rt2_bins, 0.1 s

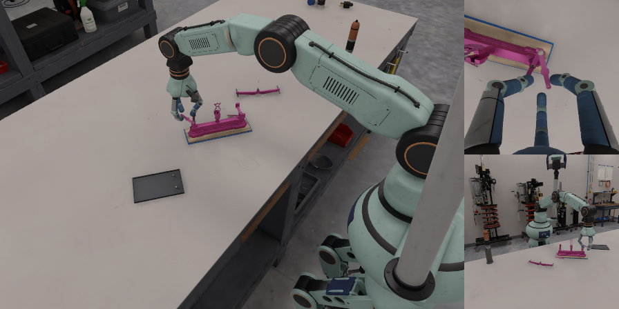R 664 30 87, 0 0 -100, 77 64 0, 32, tips 0 -24 146, 21 12 146, -20 12 146. Base. Camera -14 649 836, 42 -54 -73, -79 -61 -1

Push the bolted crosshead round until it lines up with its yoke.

0 128 128 128 128 128 128 195 128 128 128 128 128 128 128 128 128 128 128 128
